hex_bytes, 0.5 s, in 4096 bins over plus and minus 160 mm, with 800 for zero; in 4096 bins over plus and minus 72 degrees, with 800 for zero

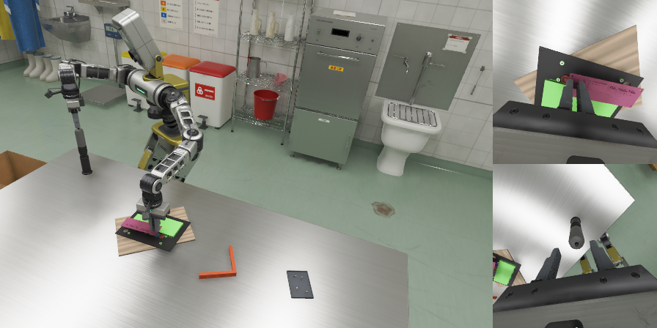R -699 713 1371, 0 100 0, -48 0 88, 56. L -269 922 954, 0 100 1, -97 0 26, 9. Base. Camera 986, 5 53 84, 100 -9 0

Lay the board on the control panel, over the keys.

8008008008008008007E084A6E68BD7F27FD846FF0800800800
